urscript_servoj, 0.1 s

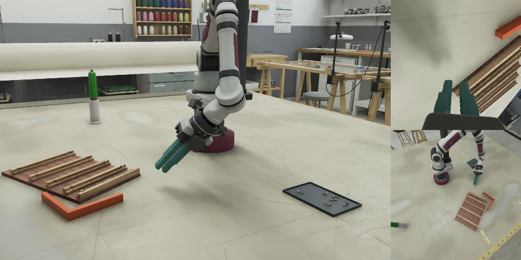R joints -68 47 107 -67 66 7, 264 252 55, 49 -46 -74, 83 0 55, 10. Camera 574 1058 379, -43 -87 -26, -90 44 0
servoj([-1.1904, 0.8196, 1.8631, -1.1647, 1.1532, 0.1291])
rq_move(222)

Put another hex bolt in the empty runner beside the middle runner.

servoj([-1.2845, 0.8084, 1.8233, -1.0995, 1.1218, 0.3587])
